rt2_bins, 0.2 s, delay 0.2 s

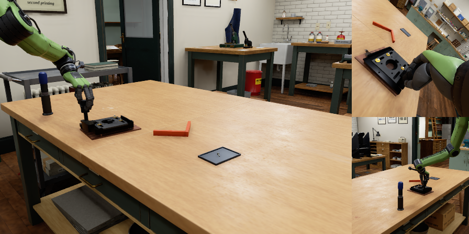R 244 -487 101, -10 -4 -99, -70 -71 10, 24, tips 16 28 124, 23 66 125, 7 68 125, -10 43 55. Base. Camera -882 -785 389, 96 -5 -29, -5 -100 -1

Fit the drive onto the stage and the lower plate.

0 128 128 127 128 128 128 232 128 128 128 128 128 128 128 128 128 128 128 128 128 128 128
